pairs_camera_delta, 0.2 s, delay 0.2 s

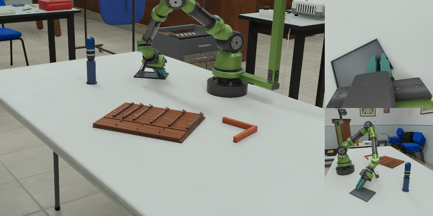R -4 -160 2187, 33 47 82, 88 17 -45, 12. Camera 598, 2 -94 -33

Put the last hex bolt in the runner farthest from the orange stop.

position x=+0 y=+0 z=+0 grip=-12
